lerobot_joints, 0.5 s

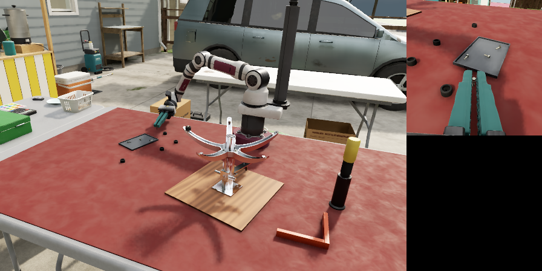R joints 108 76 72 30 104 -1, 85 -438 41, 95 5 -31, 5 -100 -2, 6. Camera 1217 218 557, -86 -32 -40, -36 93 3
{"j1.pos": 108.0, "j2.pos": 75.7, "j3.pos": 71.7, "j4.pos": 30.3, "j5.pos": 103.6, "j6.pos": -0.9, "grip.pos": 8}

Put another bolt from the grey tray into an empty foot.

{"j1.pos": 109.0, "j2.pos": 73.6, "j3.pos": 77.7, "j4.pos": 30.6, "j5.pos": 101.7, "j6.pos": -3.7, "grip.pos": 0}
